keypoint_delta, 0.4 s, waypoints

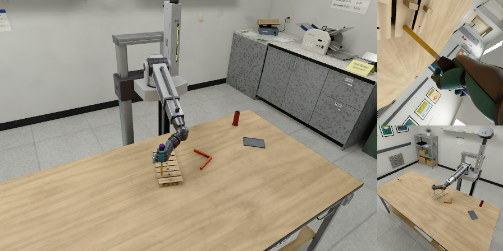R -143 891 1031, -96 11 -25, 27 21 -94, 0, tips 36 64 102, 19 31 74, 5 29 74, -8 26 68, -20 28 67. Base. Camera 1815, 4 55 84, 100 -6 0

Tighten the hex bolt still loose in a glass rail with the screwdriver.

R500503500500499500500499500t499501499i500499494m500500500r500499496l503501486 B500501500
